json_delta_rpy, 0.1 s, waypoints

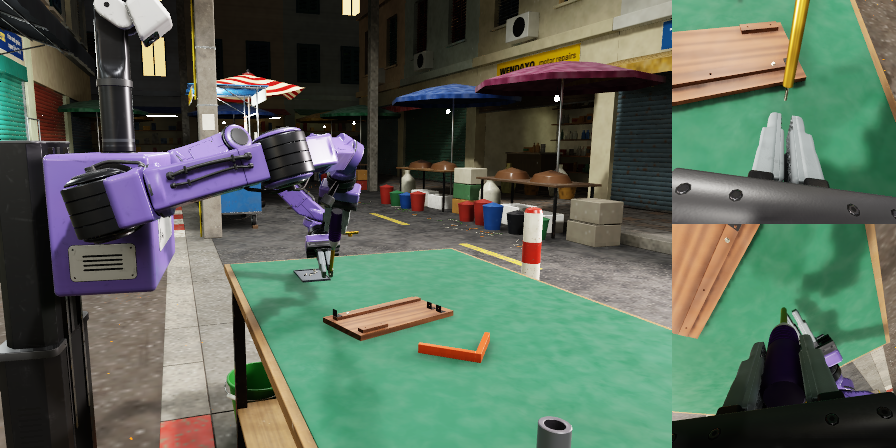R 522 162 1001, 0 48 -87, -94 31 17, 32. L 520 276 855, 0 -80 -60, -100 2 -3, 8. Base. Camera 268 -1093 1203, 20 97 -15, 98 -20 0

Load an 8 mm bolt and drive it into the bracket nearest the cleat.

{"right": {"position": {"x": 42.3, "y": -67.1, "z": -3.5}, "rotation": {"roll": -14.8, "pitch": -0.1, "yaw": 0.0}, "grip": 0.23}, "left": {"position": {"x": -3.0, "y": 64.6, "z": -2.9}, "rotation": {"roll": 12.1, "pitch": -24.3, "yaw": -28.1}, "grip": 0.10}}
